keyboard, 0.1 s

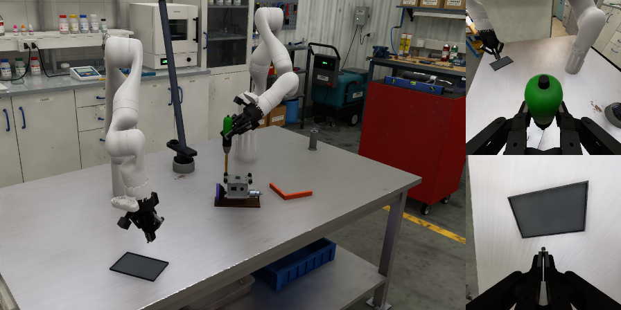R -226 709 1150, 16 98 13, -86 7 50, 2. L 2 522 1584, -75 55 -36, -43 -1 90, 34. Camera 804, 1 36 93, 100 -4 0

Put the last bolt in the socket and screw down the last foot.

R> d2 r2 w4 q4 l2 x2 L> x34
